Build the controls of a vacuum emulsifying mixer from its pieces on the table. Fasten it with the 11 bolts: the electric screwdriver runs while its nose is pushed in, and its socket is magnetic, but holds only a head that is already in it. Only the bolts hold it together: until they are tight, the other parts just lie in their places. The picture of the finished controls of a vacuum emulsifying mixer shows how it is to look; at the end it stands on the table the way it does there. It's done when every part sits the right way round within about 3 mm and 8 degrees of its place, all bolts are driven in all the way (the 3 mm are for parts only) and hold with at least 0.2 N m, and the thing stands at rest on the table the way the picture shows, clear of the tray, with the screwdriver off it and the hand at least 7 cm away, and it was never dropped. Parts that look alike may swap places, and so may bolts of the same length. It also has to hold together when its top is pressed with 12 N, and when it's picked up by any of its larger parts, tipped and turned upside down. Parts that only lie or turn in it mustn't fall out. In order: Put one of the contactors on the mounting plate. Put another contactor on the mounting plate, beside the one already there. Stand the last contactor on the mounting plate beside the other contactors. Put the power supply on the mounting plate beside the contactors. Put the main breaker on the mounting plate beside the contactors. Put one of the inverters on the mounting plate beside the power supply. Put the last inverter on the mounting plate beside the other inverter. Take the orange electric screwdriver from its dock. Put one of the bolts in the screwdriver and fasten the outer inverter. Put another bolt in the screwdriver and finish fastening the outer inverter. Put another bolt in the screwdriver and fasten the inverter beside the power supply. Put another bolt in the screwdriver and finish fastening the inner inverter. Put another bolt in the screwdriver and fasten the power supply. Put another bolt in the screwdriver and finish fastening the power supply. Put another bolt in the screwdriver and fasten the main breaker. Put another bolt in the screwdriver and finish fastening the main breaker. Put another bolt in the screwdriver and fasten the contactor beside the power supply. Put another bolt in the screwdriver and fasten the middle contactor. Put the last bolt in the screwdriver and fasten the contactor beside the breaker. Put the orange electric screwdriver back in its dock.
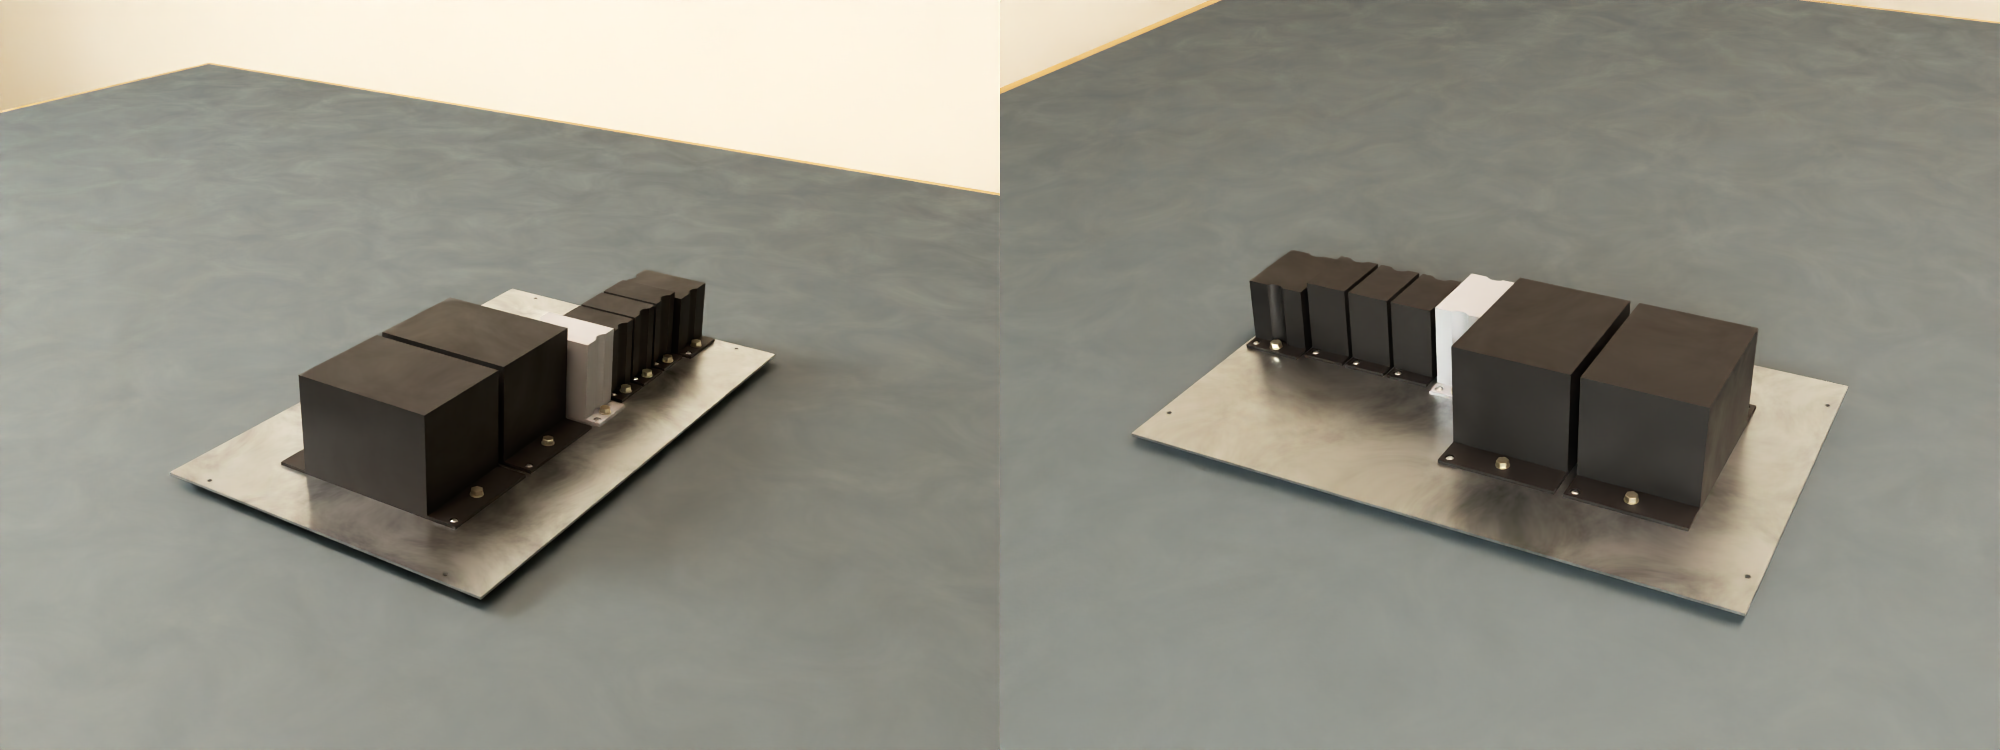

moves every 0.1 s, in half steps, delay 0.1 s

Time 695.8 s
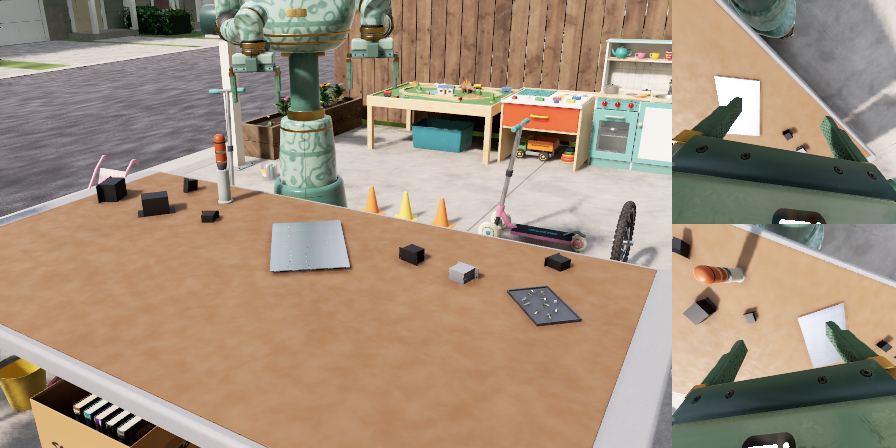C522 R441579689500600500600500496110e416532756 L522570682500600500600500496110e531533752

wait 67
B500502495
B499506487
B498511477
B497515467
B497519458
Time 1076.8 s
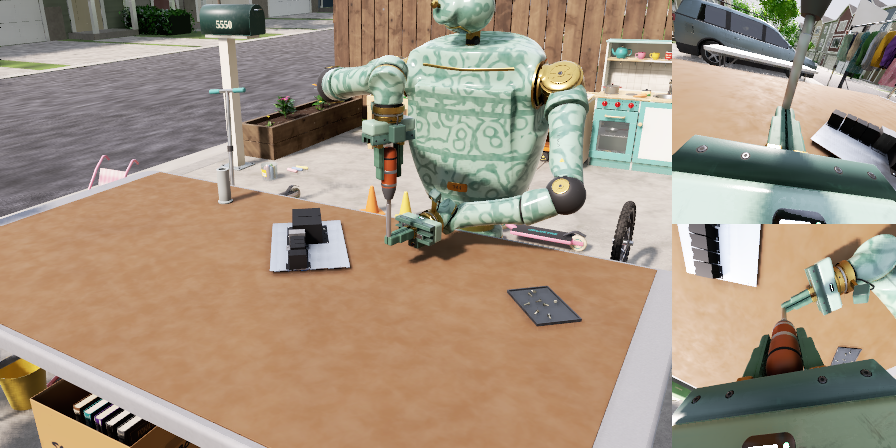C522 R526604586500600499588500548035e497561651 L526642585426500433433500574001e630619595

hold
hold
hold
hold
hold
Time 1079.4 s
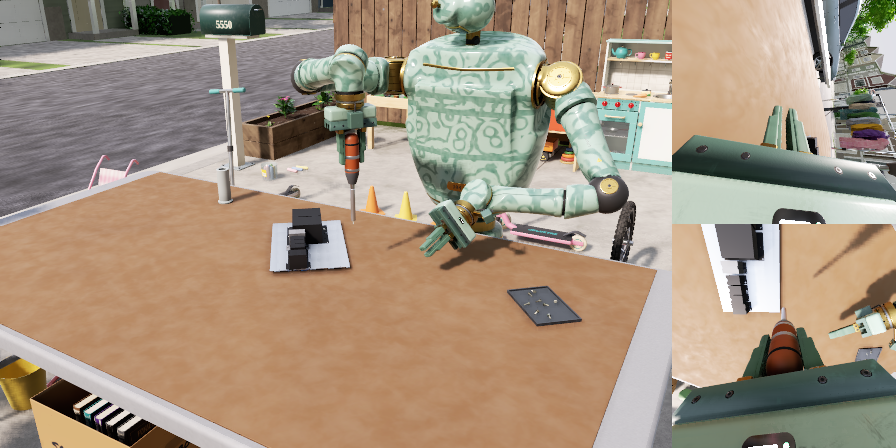C522 R504599602501600499595499530035e478559669 L548647578432539437444418509008e655619595

R433510552500518500500 L541508475566464525500
R431510552502518501500 L541508475565460522500
R433508552502516501500 L543510474565456522500
R433506552500516500500 L544512477564452519500
R433506552500516500500 L543510478560450517500e516494499
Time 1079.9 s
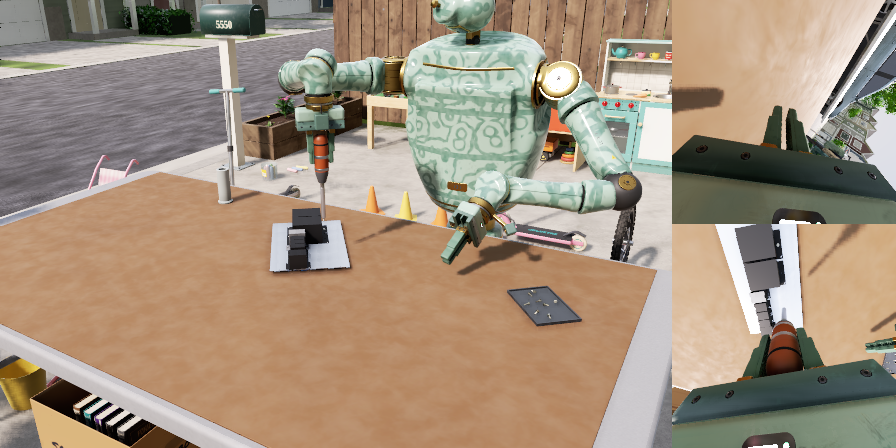C522 R486602616501600499599500515035e468562685 L559650571441561446472423443008e663619597

R434506551500516500500 L544508477557448516500
R438506548500516500500 L545508475556446513500
R445506542500514500500 L546508478554444512500
R453508538502512501500 L546508478552440511500
R465518528502510501500 L546508478551438509500
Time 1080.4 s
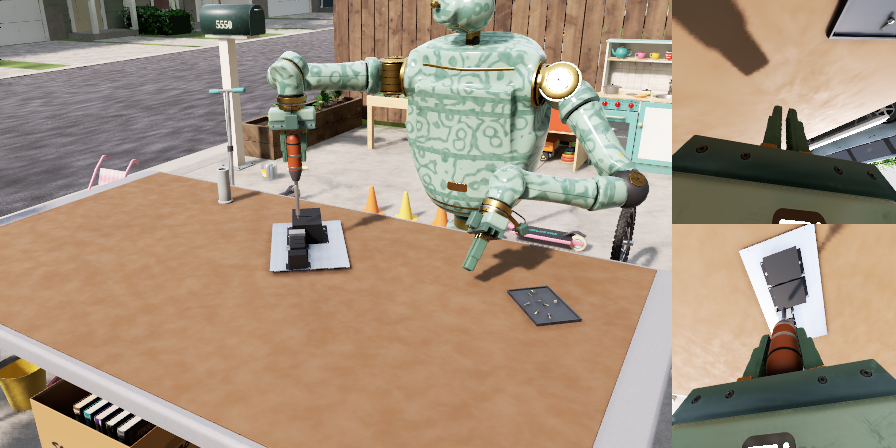C522 R469605628501600499600499501035e463564699 L570652565454578458519462409008e667617598

R475528519499506502500 L544508477548436505500
R488540512 L544506477545434504500
R495546506500502500500 L546504478543432503500
R502546501 L548504478540430499500
R504540500 L546506478539428496500
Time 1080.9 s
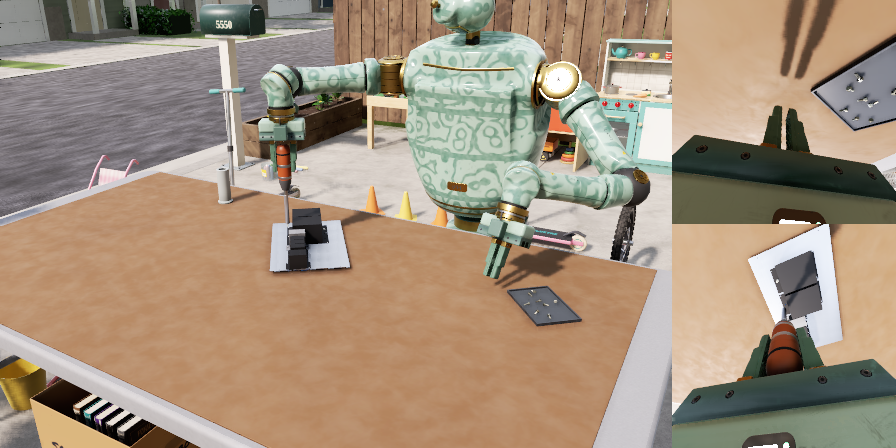C522 R463614633500600499600500496035e462568705 L582654559470591473570502429008e667616596

R504528500 L544506477536428495500
R502516501 L544506477532426493500
L544506477529426490500
L544506477526426488500
L541504479521432488500
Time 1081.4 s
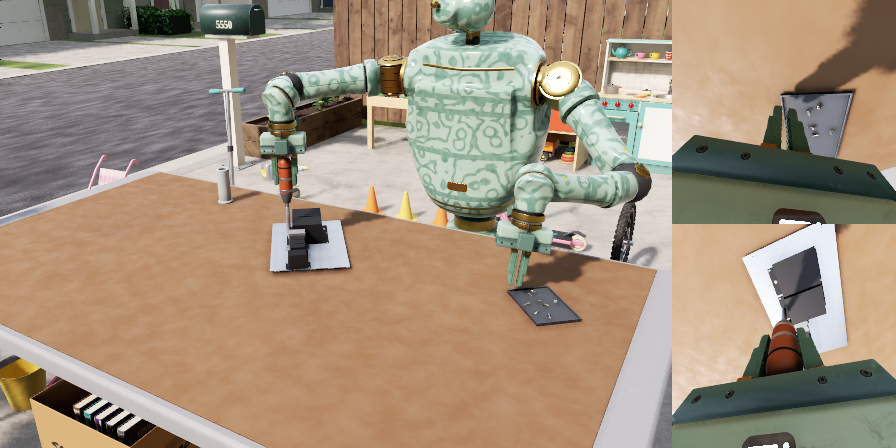C522 R464621632500600499600500496035e462572705 L594656553487599489599512489008e665612592

L535500483517442488500
L526500488511460490500
L517500492508476493500
L508500497504488497500
hold
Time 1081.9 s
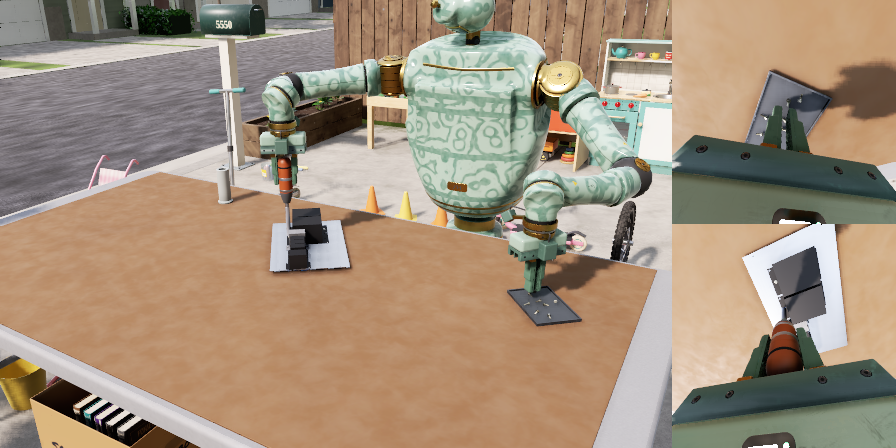C522 R464621632500600499600500496035e462572705 L601657549499600500594501534008e663608588

hold
hold
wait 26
R504498502
R506500501
R506500501
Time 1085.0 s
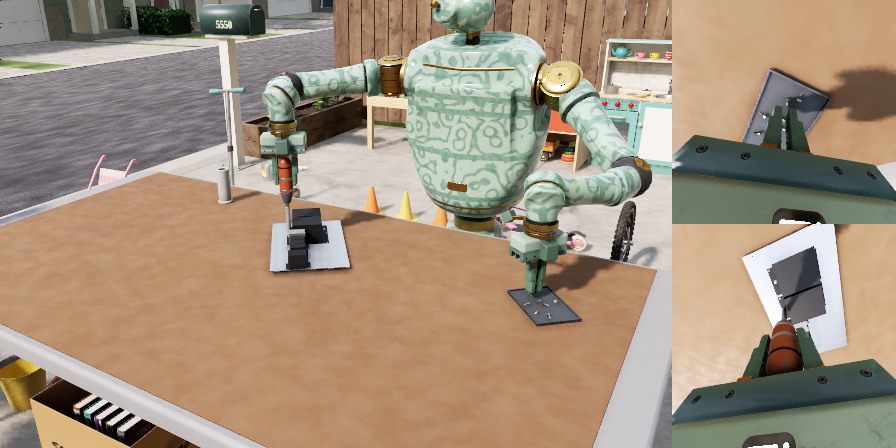C522 R464621632500600499600500496035e462572705 L602657549499600500593500536008e662607588

R504502502
R502504501
R502504501
R502502501
R504502502
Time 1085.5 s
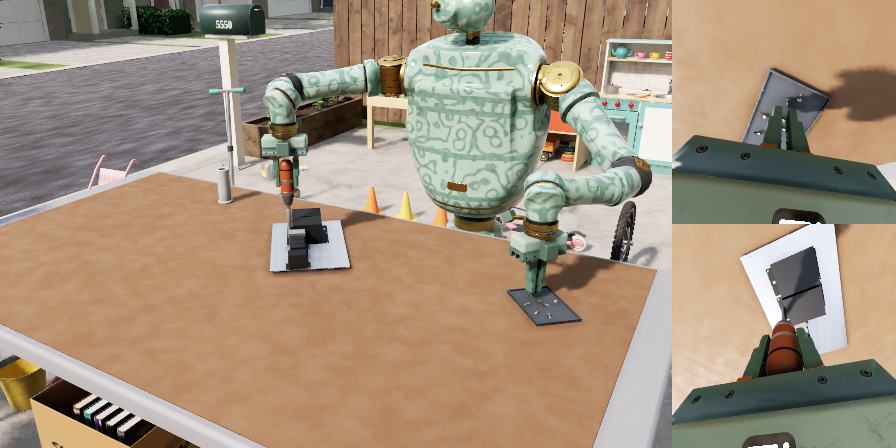C522 R465623632500600499600500496035e462573705 L602657549499600500593500536008e662607588

R502500501
R501500498
R500500500
R500500500
R499500502
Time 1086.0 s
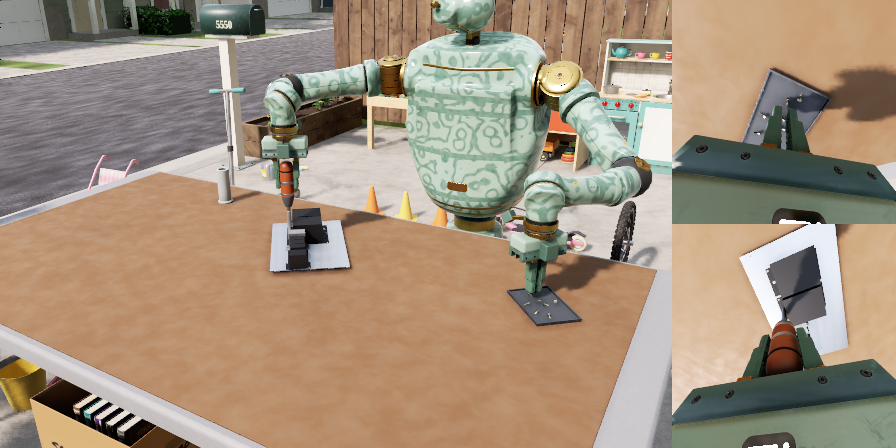C522 R465624632500600500600500496035e462573705 L602657549499600500593500536008e662607588

R501500503
R500500504
hold
R501498503
R502498501
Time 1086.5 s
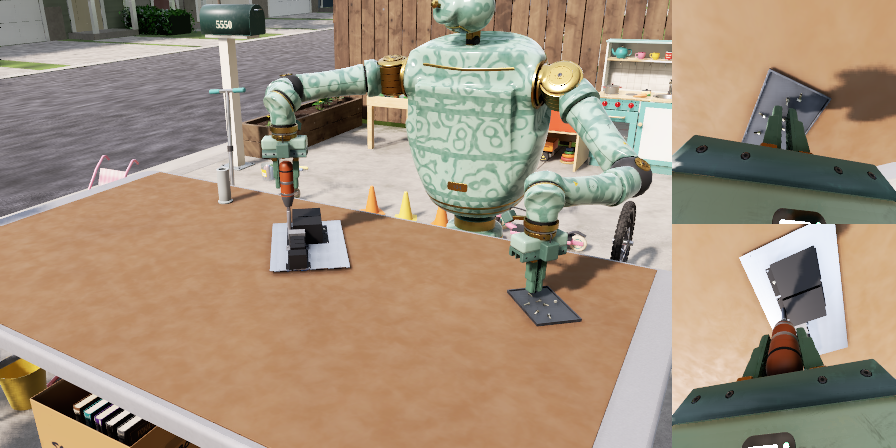C522 R465624632500600499600500496035e462573705 L602657549499600500593500536008e662607588

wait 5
R502500501
R502504501
R500510500
R500512500
hold
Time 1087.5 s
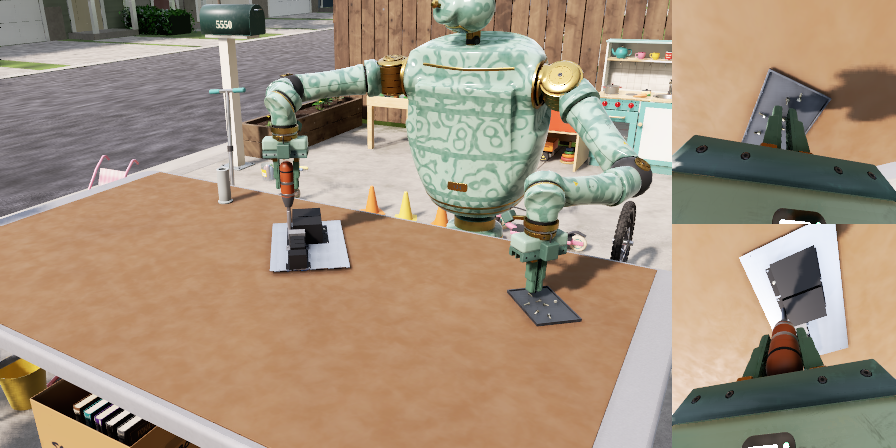C522 R465624632500600499600500496035e462574705 L602657549499600500593501536008e662607588

R502508501
hold
hold
R499508502
hold
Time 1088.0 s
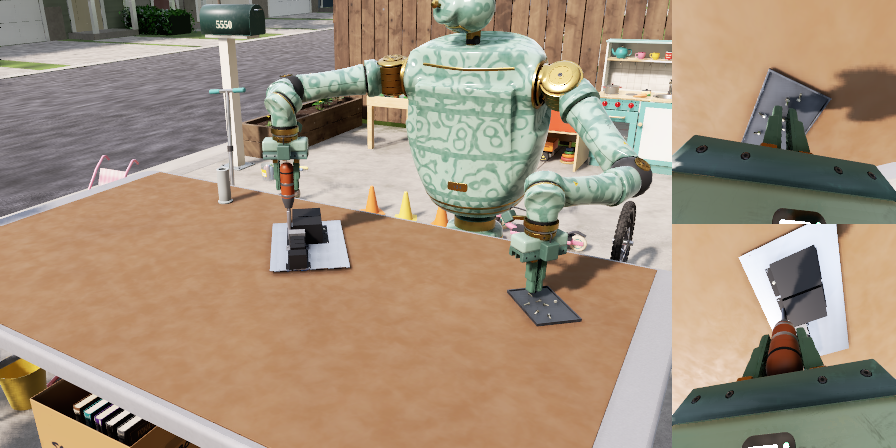C522 R465625632500600499600500496035e462574705 L602657549499600500593500536008e662607588

hold
R502508501
hold
hold
R499508502
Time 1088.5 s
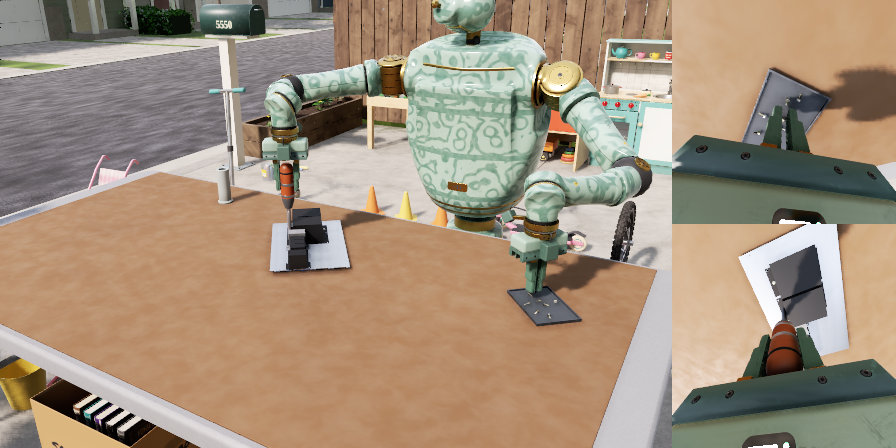C522 R465625632500600499600500496035e462574705 L602657549499600500593501536008e662607588

hold
hold
R502508501
hold
hold
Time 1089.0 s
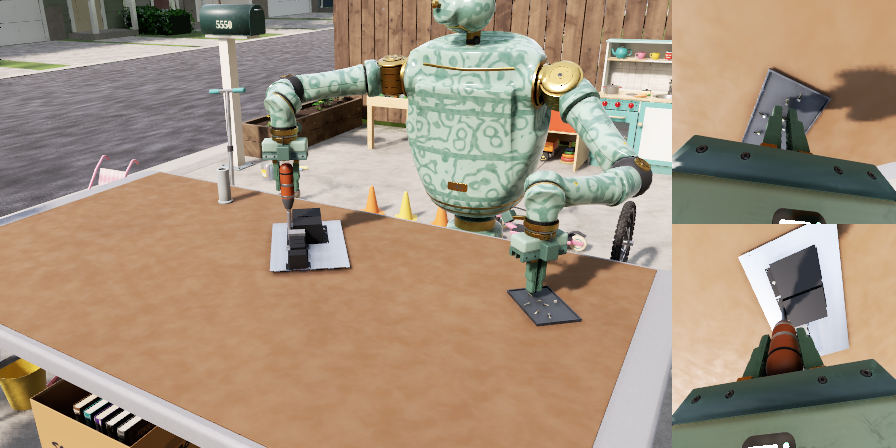C522 R465625632500600499600500496035e462574705 L602657549499600500593501536008e662607588

R500508500
hold
hold
R501508503
R501510503
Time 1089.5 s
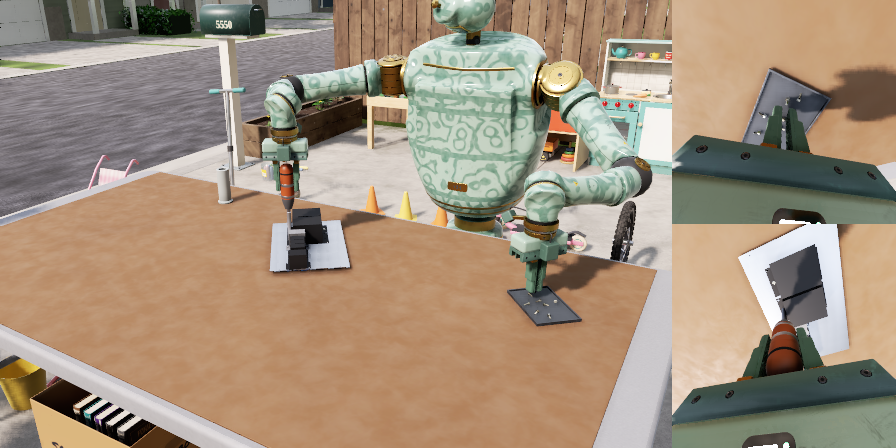C522 R465625632500600499600500496035e462574705 L602657549499600500593501536008e662607588

hold
R500508500
hold
hold
hold
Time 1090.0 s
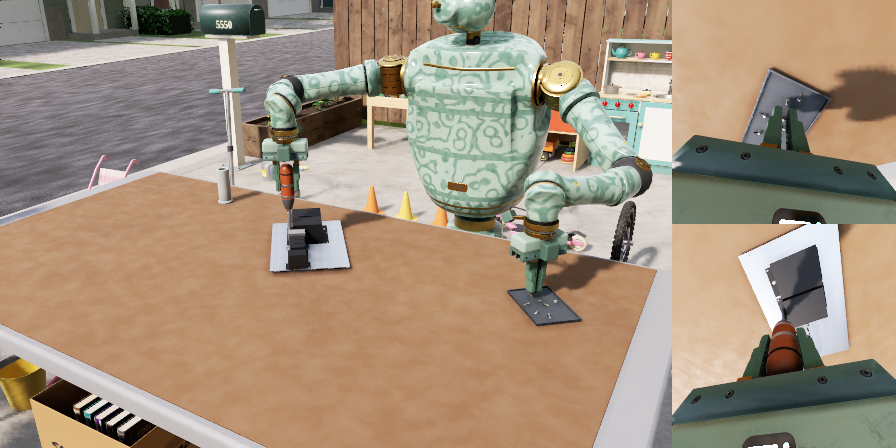C522 R465625632500600499600500497035e462574705 L602657549499600500593501536008e662607588

R501510503
hold
hold
hold
hold
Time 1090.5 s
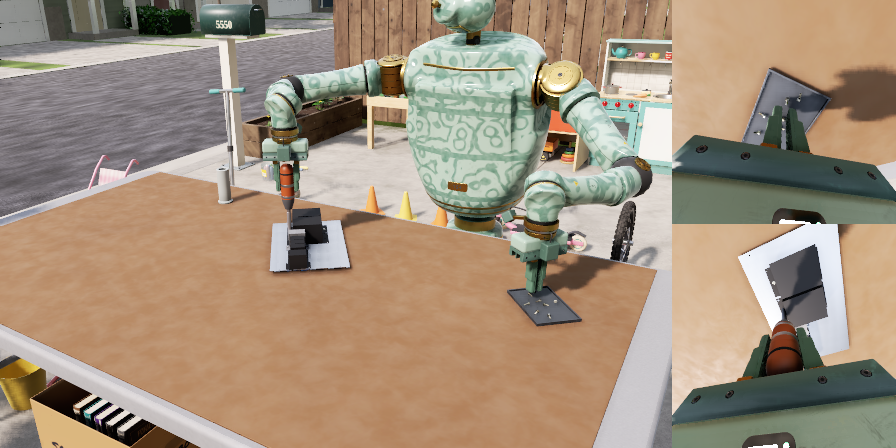C522 R465625632500600499600500496035e462574705 L602657549499600500593501536008e662607588

hold
hold
hold
hold
hold
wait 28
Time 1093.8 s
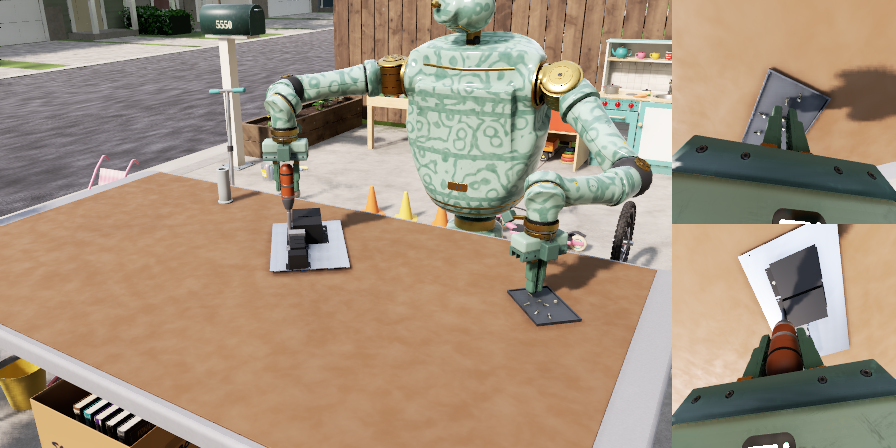C522 R465625632500600499600500496035e462574705 L602657549499600500593501536008e662607588

hold
hold
hold
hold
hold
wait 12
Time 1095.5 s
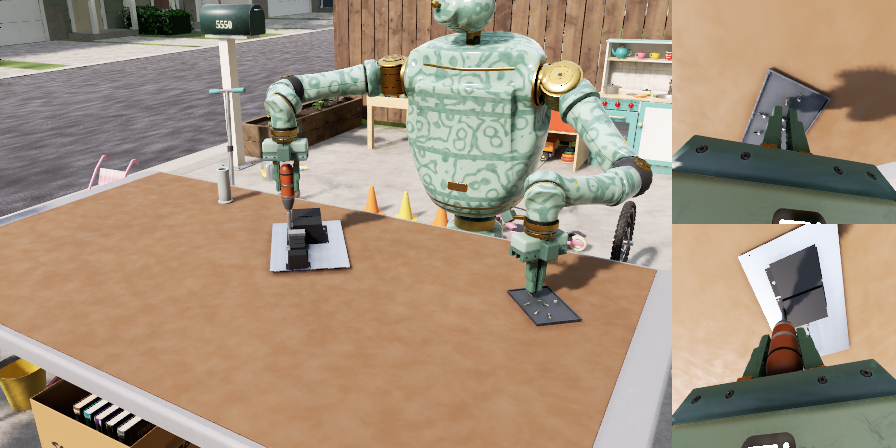C522 R465625632500600499600500496035e462574705 L602657549499600500593501536008e662607588

hold
hold
hold
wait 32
R500506500 L502504501500498500500
R500500500 L503514504500494500500
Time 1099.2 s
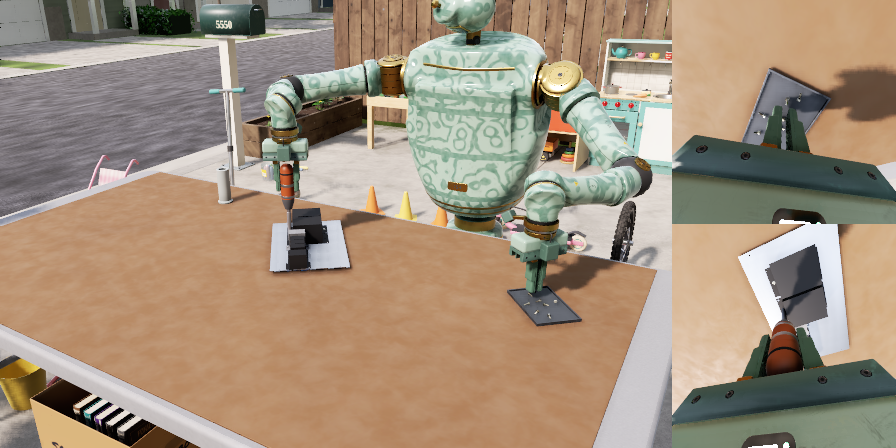C522 R465625632500600499600500496035e462574705 L602657549499600500593501536008e662607588

R500492500 L503522504500494500500
R499484502 L503524504500496500500
R499478502 L502520501
R499466502
R499462502 L502502501500500500492
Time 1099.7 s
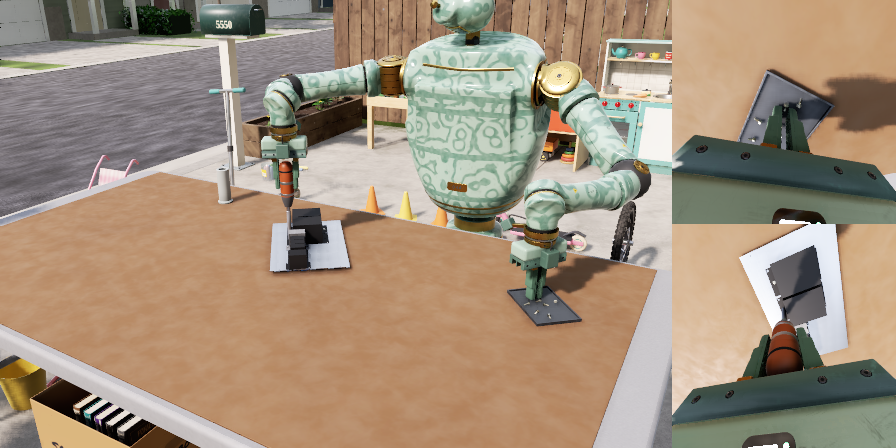C522 R464623632501600499600499496035e462573705 L602662549500600500592500539008e663609590

R497456501
R498448499
R499436497
R501438498
R503452499
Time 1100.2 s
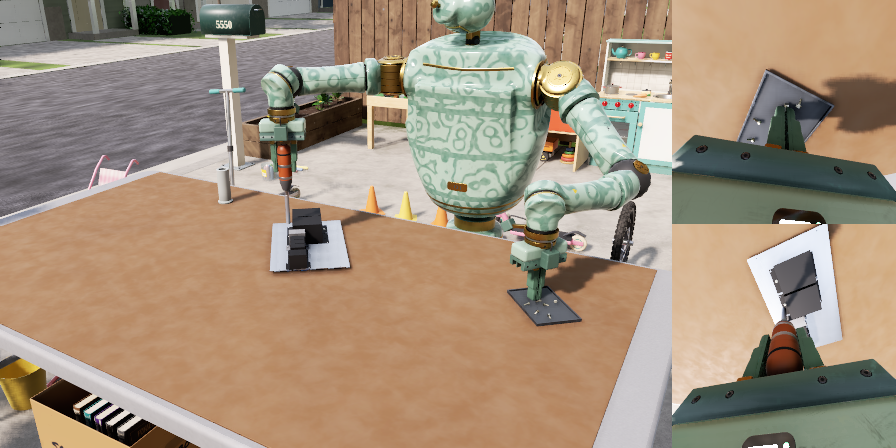C522 R464611632500600499600500496035e462567704 L602662549500600500592500539002e663609590

R502472501
hold
R500496500
hold
hold
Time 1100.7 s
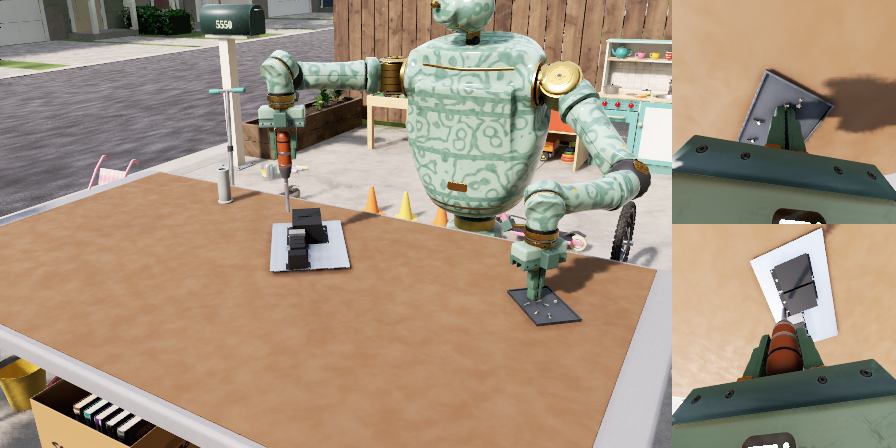C522 R464604632500600499600500496035e462563704 L602662549500600500592500539002e663609590

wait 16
L499496502
L501488503
L499478502499502502500
L494472504496510503500
L486476507494522504500
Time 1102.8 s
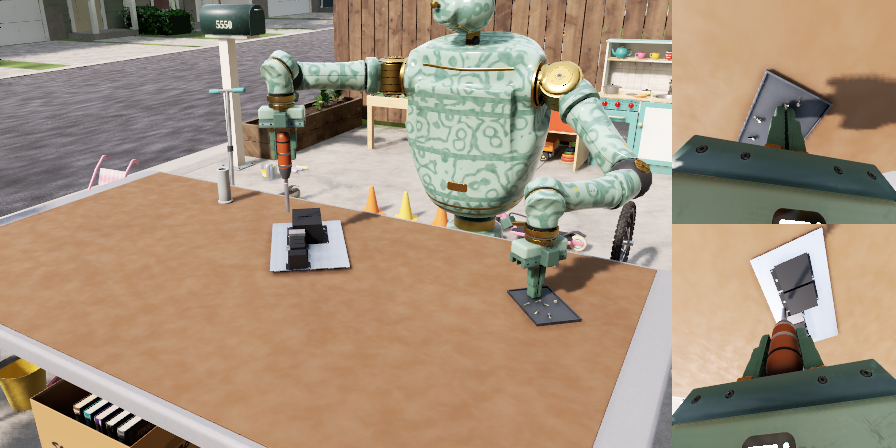C522 R464604632500600499600500496035e462563704 L602660549499600500592501539002e663609589

L477484511489538508500
L468492516486552511500e504520515
L459494521479566512500
L453494520474572512500
L453494520471574510500
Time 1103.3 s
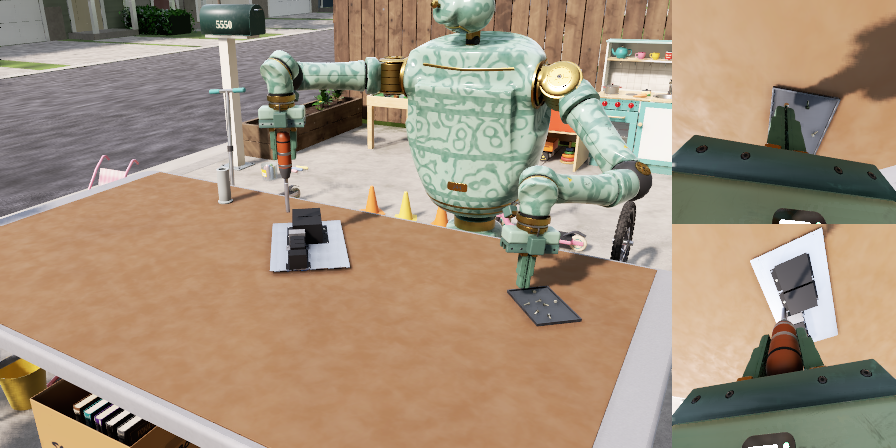C522 R464604632500600499600500496035e462563704 L595656552490599491599510501002e664611591

L455494521467574509500
L455492521466574506500
L454490522463572503500
L454492522460570501500
R503496499500498500500 L452492522456568499500
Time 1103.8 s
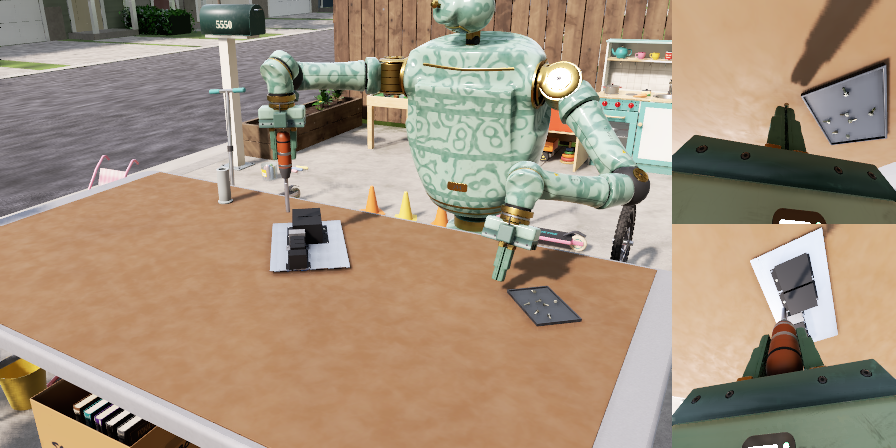C522 R464604632500600499600500496035e462563704 L583654557473593475577506437002e665615595

R506496496 L453492520455568496500
R512494493500496500500 L453490520452566493500
R522492486500492500500 L454490522451564492500
R533490476500488500500 L454490522447562490500
R545488466500484500500 L456490523446558488500
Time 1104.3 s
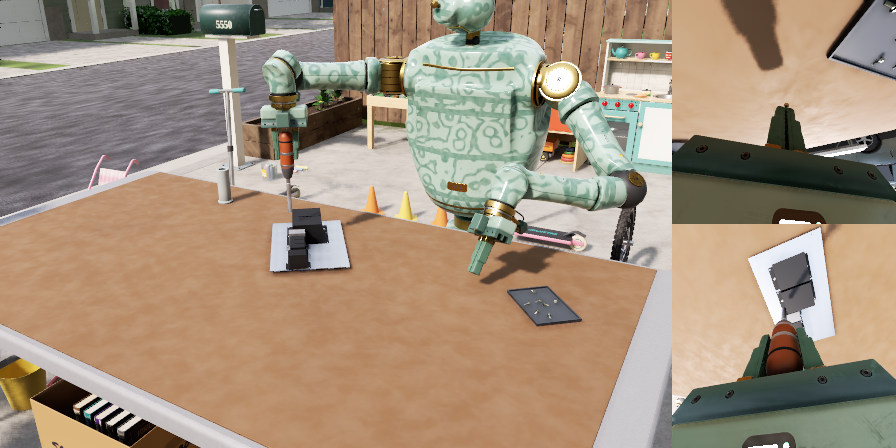C522 R466604630500600499600500499035e463563702 L570652563457581460528470409002e665618597

R554488461500480500500 L454488522444556487500
R560488458500478500500 L454488522441554483500
R565486456498478499500 L457488522440550483500
R567484452498478499500 L457488522438548482500
R565484451500476500500 L455488521437546479500
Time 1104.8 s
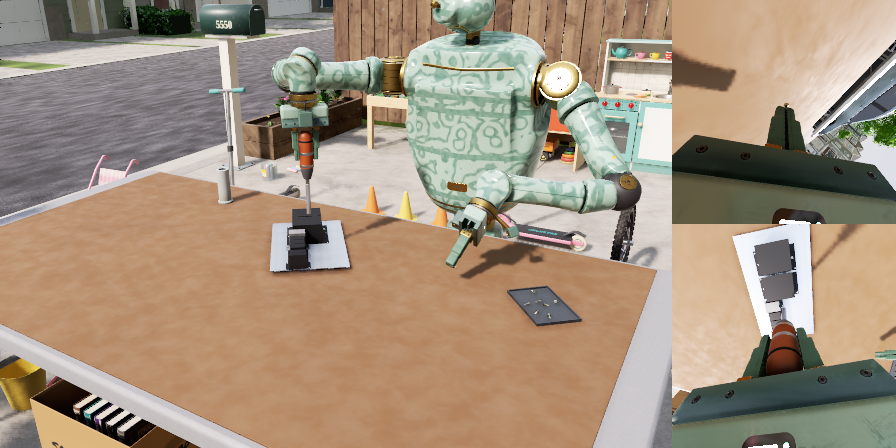C522 R480601620501600500599499516035e466561690 L558650568444564448478427435002e662619597

R562486452500476500500 L455490521435542478500
R562486452497478501500 L454490522433538477500
R565486451497478501500 L453488524432534476500
R568486450500476500500 L455486525431532474500
R566486454500476500500 L458488524431528474500e456496490
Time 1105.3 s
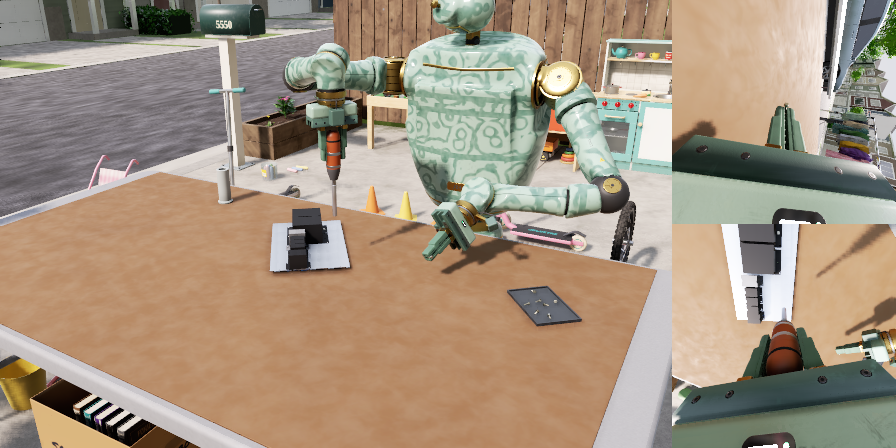C522 R497598607500600499593500537035e474558675 L546647574434542439447415498002e654620595

R563486455500478500500 L458488524429524473500
R562484454498478499500 L457488526428522470500
R560486453498478499500 L457488526428518470500
R558486452497478501500 L458488524428514470500
R553488459497480501500e553504454 L459488525431510472500
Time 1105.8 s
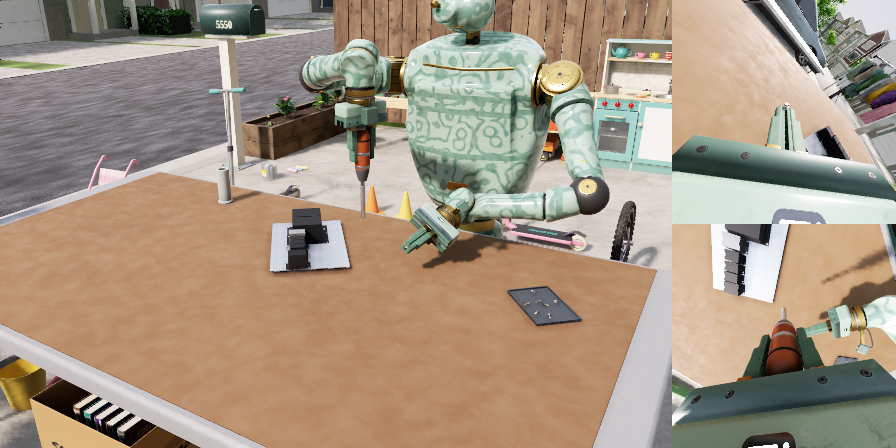C522 R513596595501600500583499555035e486556660 L534645580428519434434451557002e641619594

R547488467498482499500 L465486523439506475500
R538494476500486500500 L474490518454504480500
R528502482500490500500 L484494510470502488500e473500496
R519512487499494502500 L491496505483500494500
R510522494
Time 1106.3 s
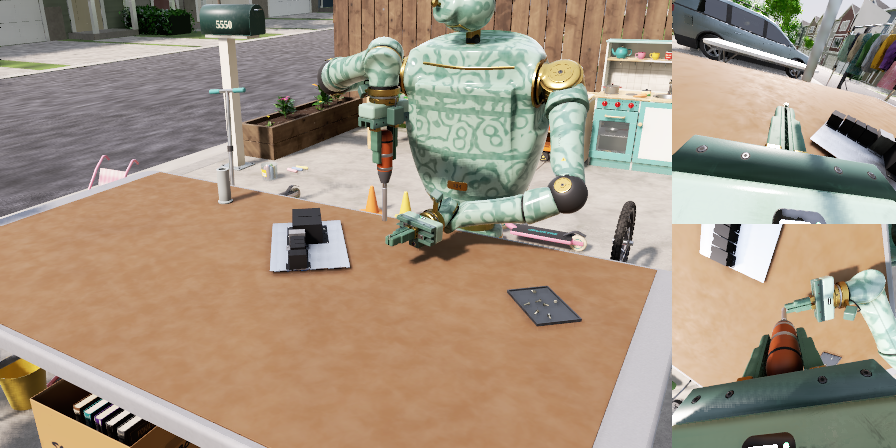C522 R525594586501600500574499567035e497557651 L526642584426501433433497574002e630619595

R504520500
R504516502
R502510501
hold
L502498501
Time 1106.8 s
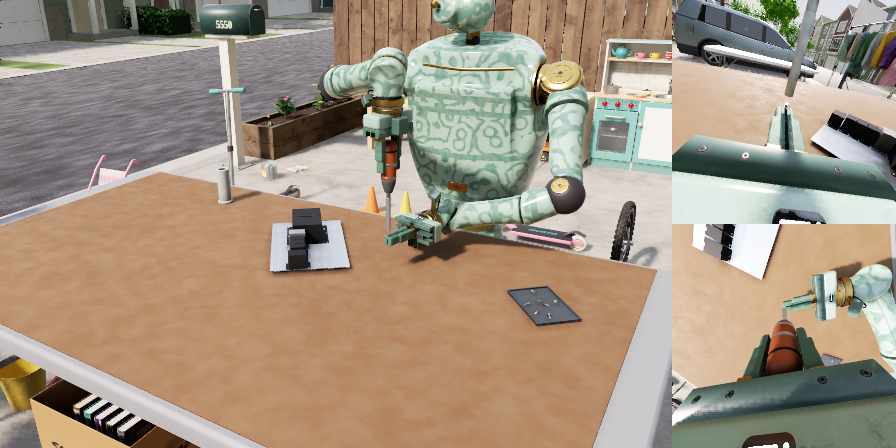C522 R526600585500600500574500568035e498561650 L526642585426500432432500574002e629619595

hold
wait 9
R503500504
R502504505
R502506505
R503506504
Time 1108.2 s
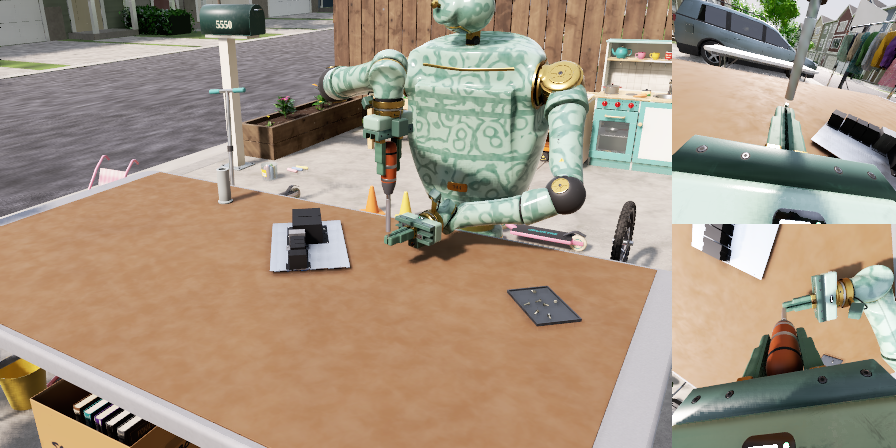C522 R526601586500600500574500568035e498561651 L526642584426500432432500574002e629619595

R502504501
R502504501
R500502500
R498500499
R497498501
